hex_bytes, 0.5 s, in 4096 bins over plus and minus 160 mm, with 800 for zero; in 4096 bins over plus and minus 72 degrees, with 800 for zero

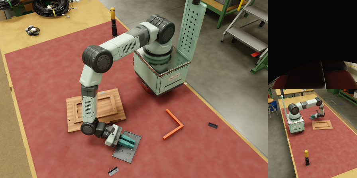R -21 910 430, 89 39 -25, 27 0 96, 13. Camera 1690, -1 76 65, 100 1 0

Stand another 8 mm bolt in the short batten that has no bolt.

7F37FD7FD8008067FCFFA
